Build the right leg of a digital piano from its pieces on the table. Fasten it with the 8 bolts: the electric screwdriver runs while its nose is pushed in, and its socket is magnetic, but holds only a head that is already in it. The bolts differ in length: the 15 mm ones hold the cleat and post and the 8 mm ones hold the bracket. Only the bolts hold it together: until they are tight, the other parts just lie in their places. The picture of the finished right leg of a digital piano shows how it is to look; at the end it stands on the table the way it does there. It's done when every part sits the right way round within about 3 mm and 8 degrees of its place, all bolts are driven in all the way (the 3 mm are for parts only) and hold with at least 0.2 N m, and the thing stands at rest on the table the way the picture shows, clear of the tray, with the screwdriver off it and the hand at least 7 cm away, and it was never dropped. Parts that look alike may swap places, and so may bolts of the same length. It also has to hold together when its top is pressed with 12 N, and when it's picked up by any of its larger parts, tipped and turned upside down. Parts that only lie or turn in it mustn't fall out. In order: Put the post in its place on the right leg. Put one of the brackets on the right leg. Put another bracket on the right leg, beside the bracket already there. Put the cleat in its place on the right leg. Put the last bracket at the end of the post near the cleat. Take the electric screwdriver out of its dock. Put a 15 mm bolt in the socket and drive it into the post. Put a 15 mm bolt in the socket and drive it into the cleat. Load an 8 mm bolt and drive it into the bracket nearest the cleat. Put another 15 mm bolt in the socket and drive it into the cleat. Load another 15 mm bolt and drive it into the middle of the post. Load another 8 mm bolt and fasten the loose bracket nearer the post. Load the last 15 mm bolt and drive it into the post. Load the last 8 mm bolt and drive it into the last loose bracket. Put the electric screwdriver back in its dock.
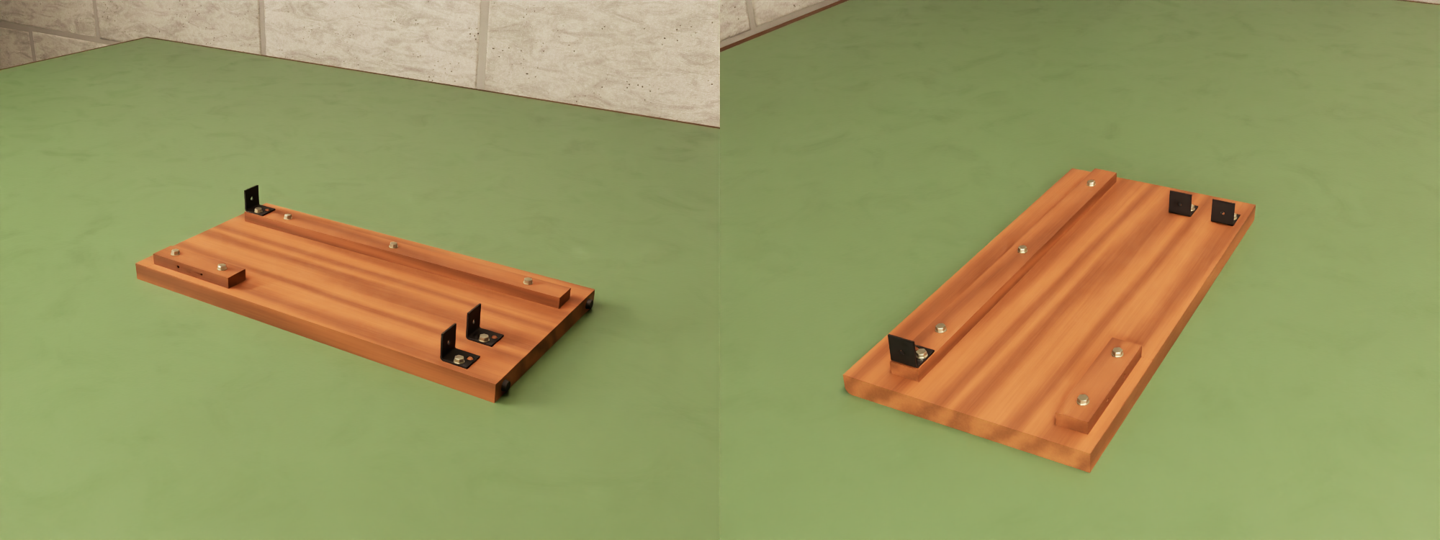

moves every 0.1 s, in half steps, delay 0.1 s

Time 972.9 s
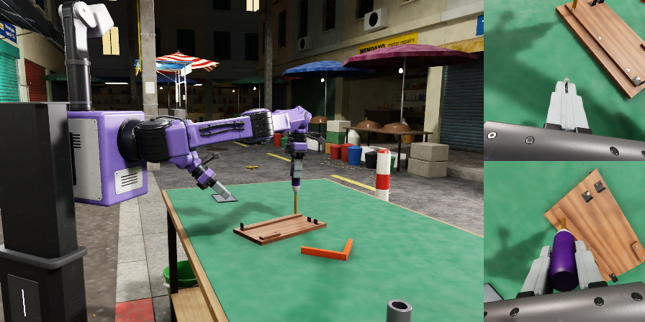C509 R551571592496600499513500401031e513518519 L489591597574567494491501400002e368530610

R500510498
R502510500
hold
R500510500
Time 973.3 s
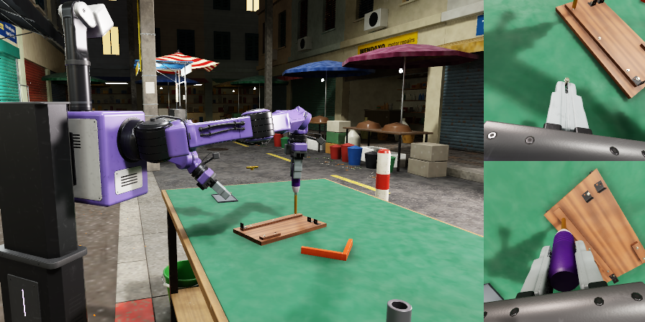C509 R551571592496600500513500401031e513518519 L489591597574567494491501400002e368530610

hold
R498508498
hold
hold
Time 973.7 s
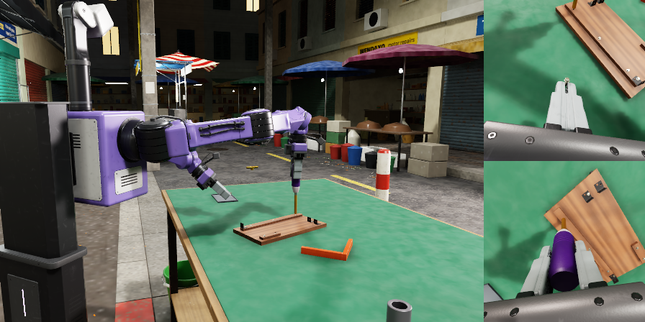C509 R551571592496600500513500401031e513518519 L489591597574567494491501400002e368530610

hold
R500508500
R500510500
hold
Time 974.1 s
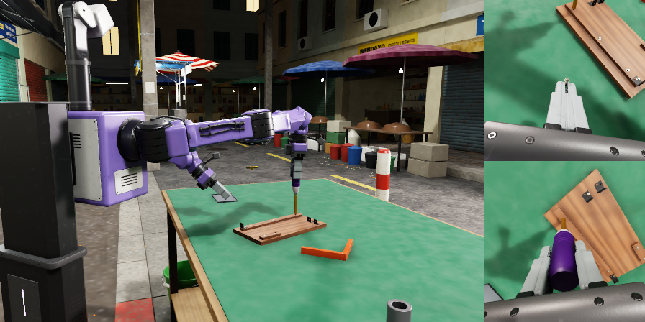C509 R551571592496600500513500401031e513518519 L489591597574567494491501400002e368530610

R500510500
R500510500
hold
hold
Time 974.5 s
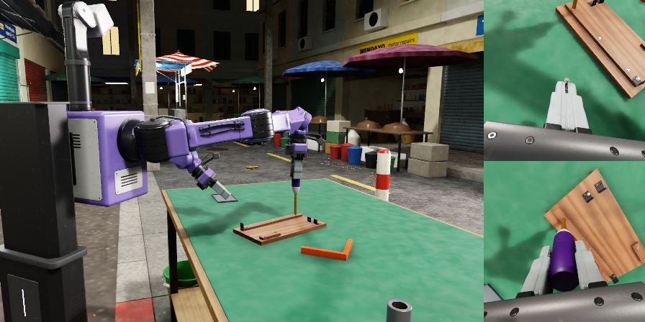C509 R551572592496600500513500401031e513518519 L489591597574567494491501400002e368530610

hold
hold
R500510500
hold
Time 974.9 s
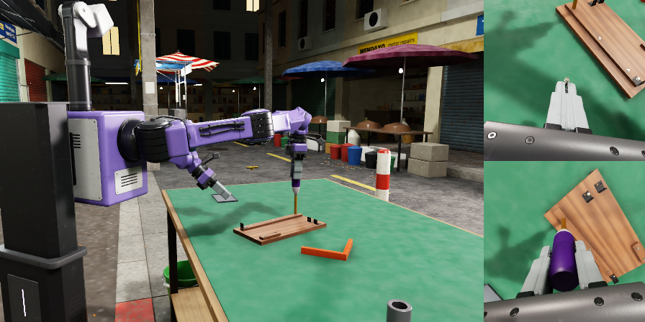C509 R551572592496600500513500401031e513518519 L489591597574567494491501400002e368530610

hold
R500510500
hold
hold
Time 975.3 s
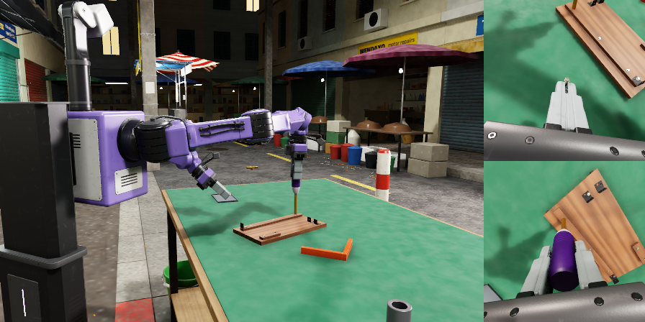C509 R551572592496600499513500401031e513518519 L489591597574567494491501400002e368530610

hold
hold
hold
hold
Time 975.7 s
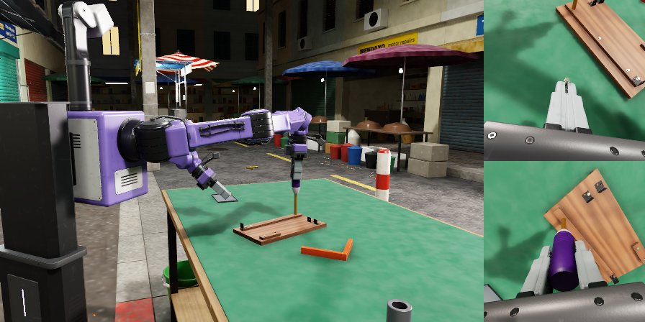C509 R551572592496600499513500401031e513518519 L489591597574567494491501400002e368530610

hold
hold
R500510500
hold
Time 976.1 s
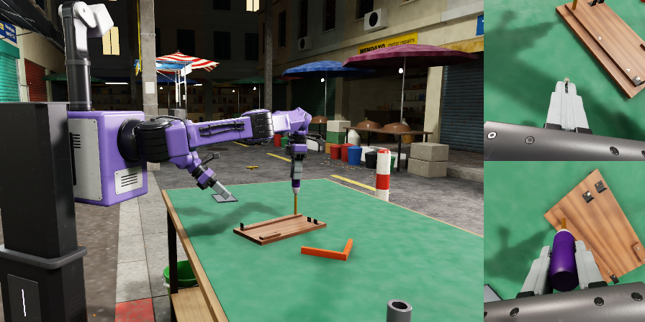C509 R552572592496600499513500401031e513518519 L489591597574567494491501400002e368530610

hold
R500510500
hold
hold
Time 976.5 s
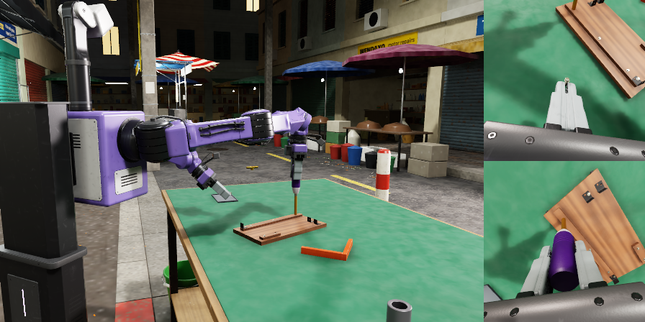C509 R552572592496600499513500401031e513518519 L489591597574567494491501400002e368530610

R500510500
hold
hold
hold
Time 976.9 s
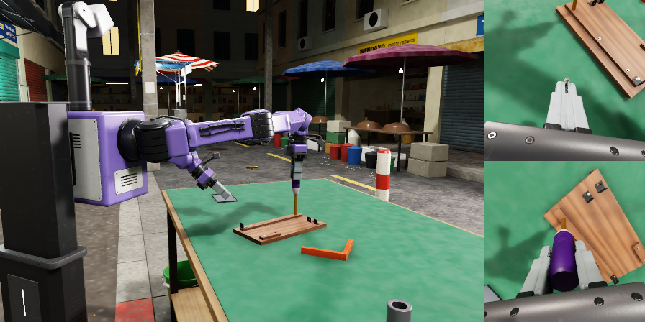C509 R552572592496600499513500401031e513518519 L488591597574567494491501400002e368530610

hold
R502510502
R502510500
R500510500
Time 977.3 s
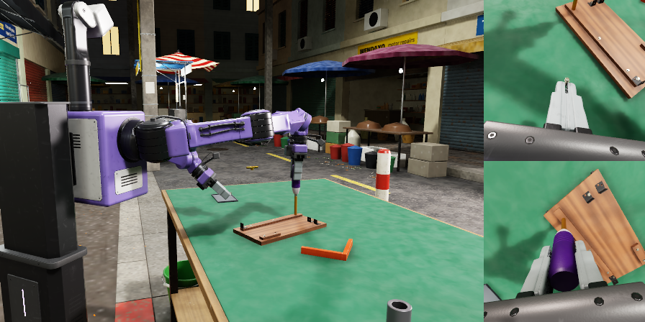C509 R552573592495600499514500401031e513519520 L488591597574567494491501400002e368530610

hold
hold
hold
hold
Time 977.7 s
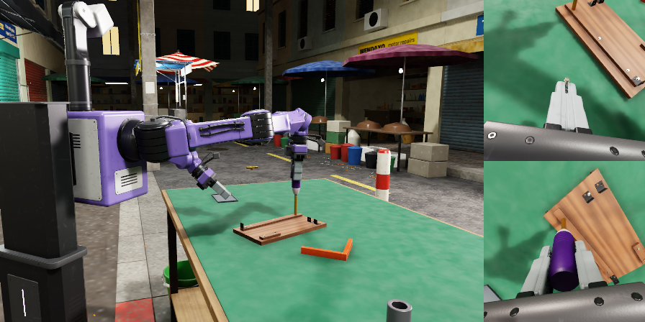C509 R552573592496600499513500401031e513518519 L488591597574567494491501400002e368530610

hold
hold
R500508502
R500506502
